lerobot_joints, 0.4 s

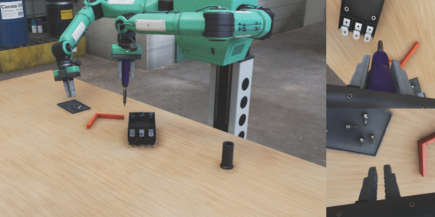R joints 89 68 -111 96 -73 54 -6, 576 -388 845, 10 38 -92, -44 85 30, 12. L joints 98 13 -96 95 99 -80 134, 536 -62 999, -1 -9 -100, 80 -60 4, 34. Torso joints 626. Camera 1588 1117 1479, -68 -63 -37, -68 73 1
{"right_j1.pos": 89.1, "right_j2.pos": 67.6, "right_j3.pos": -110.8, "right_j4.pos": 95.9, "right_j5.pos": -72.5, "right_j6.pos": 53.8, "right_j7.pos": -6.2, "right_grip.pos": 11, "left_j1.pos": 98.1, "left_j2.pos": 13.0, "left_j3.pos": -96.3, "left_j4.pos": 95.4, "left_j5.pos": 99.0, "left_j6.pos": -79.8, "left_j7.pos": 134.3, "left_grip.pos": 31, "t1.pos": 626.2}

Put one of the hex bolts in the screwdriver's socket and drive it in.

{"right_j1.pos": 91.2, "right_j2.pos": 68.1, "right_j3.pos": -113.4, "right_j4.pos": 96.6, "right_j5.pos": -78.9, "right_j6.pos": 57.3, "right_j7.pos": 14.5, "right_grip.pos": 20, "left_j1.pos": 98.6, "left_j2.pos": 13.4, "left_j3.pos": -99.4, "left_j4.pos": 99.8, "left_j5.pos": 96.8, "left_j6.pos": -81.2, "left_j7.pos": 145.0, "left_grip.pos": 0, "t1.pos": 626.3}
